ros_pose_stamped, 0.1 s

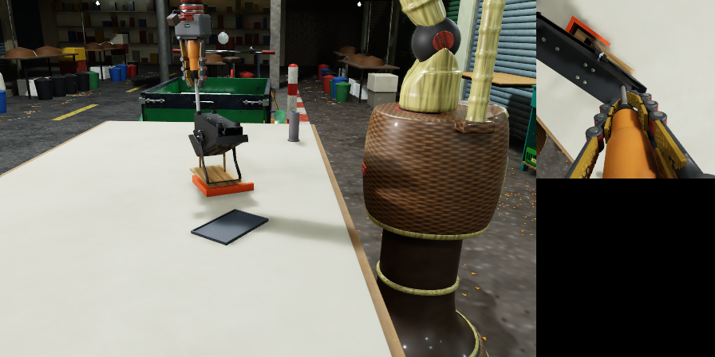R 702 14 266, -2 -1 -100, 91 -42 -2, 25. Base. Camera 455 1289 400, 3 -95 -31, -100 -3 1
pose: {position: {x: 0.7022, y: 0.0137, z: 0.2659}, orientation: {x: -0.843, y: -0.538, z: 0.011, w: 0.004}}
gripper: {position: 0.0247}
base: {forward: 0.0000, left: 0.0000, turn_left: 0.000}

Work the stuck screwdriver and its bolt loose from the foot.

pose: {position: {x: 0.7030, y: 0.0135, z: 0.2647}, orientation: {x: -0.843, y: -0.538, z: 0.006, w: -0.009}}
gripper: {position: 0.0059}
base: {forward: -0.0001, left: 0.0000, turn_left: 0.000}
